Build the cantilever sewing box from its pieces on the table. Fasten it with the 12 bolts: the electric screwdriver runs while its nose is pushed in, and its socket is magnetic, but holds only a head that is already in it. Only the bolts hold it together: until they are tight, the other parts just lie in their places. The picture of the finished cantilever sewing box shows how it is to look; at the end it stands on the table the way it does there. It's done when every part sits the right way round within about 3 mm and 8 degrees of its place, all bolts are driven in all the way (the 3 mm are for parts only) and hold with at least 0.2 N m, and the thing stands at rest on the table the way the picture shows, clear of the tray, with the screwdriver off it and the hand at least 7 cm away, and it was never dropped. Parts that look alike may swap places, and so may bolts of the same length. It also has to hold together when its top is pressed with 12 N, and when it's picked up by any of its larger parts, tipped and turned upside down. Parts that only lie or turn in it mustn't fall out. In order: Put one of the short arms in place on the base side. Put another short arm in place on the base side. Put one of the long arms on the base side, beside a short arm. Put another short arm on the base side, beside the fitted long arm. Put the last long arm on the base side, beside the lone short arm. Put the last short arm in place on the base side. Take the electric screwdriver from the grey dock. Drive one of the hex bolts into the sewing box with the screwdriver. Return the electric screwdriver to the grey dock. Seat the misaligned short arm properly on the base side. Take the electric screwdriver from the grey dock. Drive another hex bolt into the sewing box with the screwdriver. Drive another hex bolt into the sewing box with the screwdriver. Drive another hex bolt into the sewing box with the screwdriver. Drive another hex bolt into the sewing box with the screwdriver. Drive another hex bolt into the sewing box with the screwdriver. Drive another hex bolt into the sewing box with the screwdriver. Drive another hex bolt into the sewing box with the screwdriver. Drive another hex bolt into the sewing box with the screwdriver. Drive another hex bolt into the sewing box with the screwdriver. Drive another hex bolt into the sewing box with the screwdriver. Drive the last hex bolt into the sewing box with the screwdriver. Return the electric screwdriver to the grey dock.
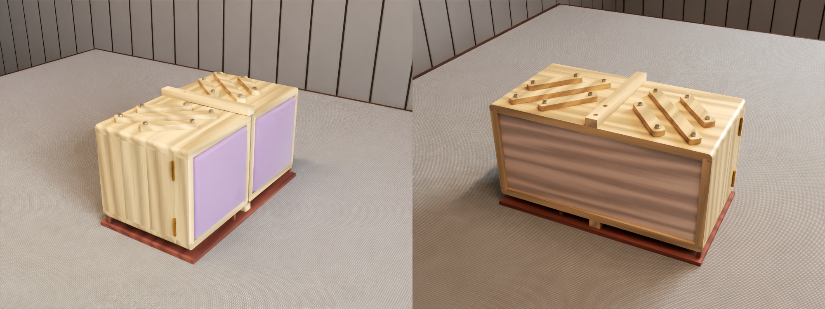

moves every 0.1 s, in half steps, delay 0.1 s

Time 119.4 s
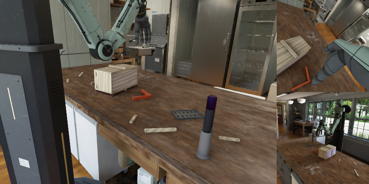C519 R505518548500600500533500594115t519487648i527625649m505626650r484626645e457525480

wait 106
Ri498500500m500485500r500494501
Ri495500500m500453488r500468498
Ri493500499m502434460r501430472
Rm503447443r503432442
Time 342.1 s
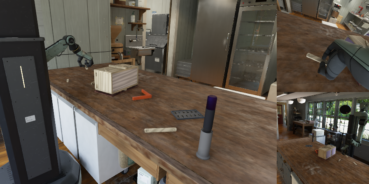C519 R397574618486596526593504536003t523539628i524569631m508554575r487552568e325554530

R522430450500512504500
R521430452500512504500t501504499
R521434454500512504500
R520444461500510504500
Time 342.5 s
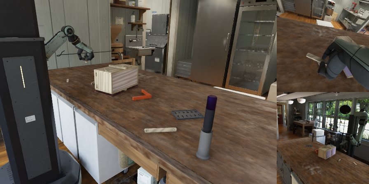C519 R402559607486595528596506527003t523539628i525568631m508554575r487552568e329553531

R514462471
R508476484499504502500
hold
R501498498
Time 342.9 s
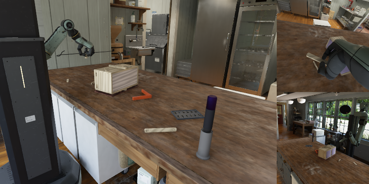C519 R404551601486595529597508522003t523539629i525568631m508554575r487552568e333552533

hold
hold
hold
B499500500
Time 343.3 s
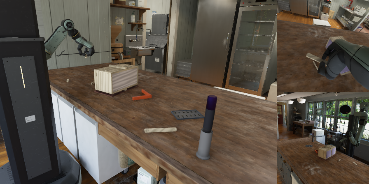C519 R404551601486595529597508522003t523539629i525568631m508554575r487552568e334552533

B494500500
B485500500
B476500500
B467500500
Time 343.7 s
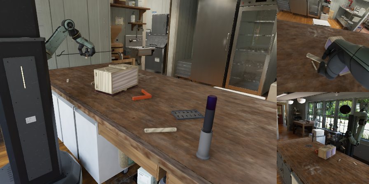C519 R407551598486595528597508522003t523539629i525568631m508554575r487552568e336552531

Rt500505498 B460500500
B453500500
B448500500
B444500500
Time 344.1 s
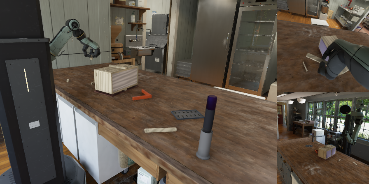C519 R420551584486595528597508522003t523539629i525568631m508554575r487552568e347552518

B442500499
B440500499
B441500500
B443500500
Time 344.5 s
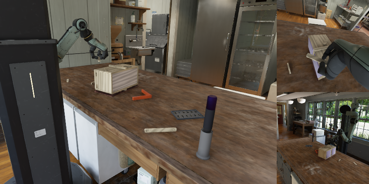C519 R437551564486595529597508522003t523539629i525568631m508554575r487552568e364552499

B447500500
B451500500
B457500500
B465500500
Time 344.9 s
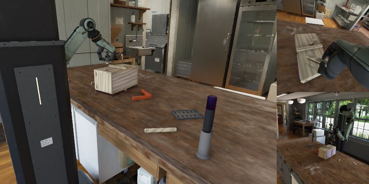C519 R453551547486595529597508522003t523539629i525568631m508554575r487552568e380552481

B473500500
B481500500
B490500500
hold
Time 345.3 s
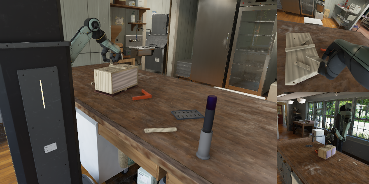C519 R460551539486595529597508522003t523539629i525568631m508554575r487552568e389552472

hold
hold
hold
hold
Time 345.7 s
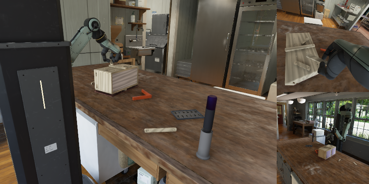C519 R460551539486595529597508522003t523539629i525568631m508554575r487552568e389552471

hold
hold
hold
hold
